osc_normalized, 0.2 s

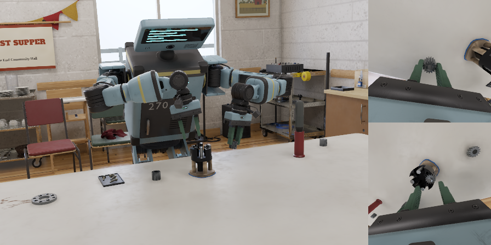R 524 -31 915, 7 16 -98, -28 -94 -18, 45. L 447 178 842, -2 -20 -98, 28 -94 19, 31. Base. Camera 1865 -479 1247, -94 29 -20, 31 95 -5

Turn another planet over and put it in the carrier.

[-0.015, -0.010, 0.041, 0.192, -0.071, 0.085, 0.19, 0.020, -0.094, 0.090, -0.227, 0.012, 0.021, 0.98, 0.000, 0.000, 0.000]
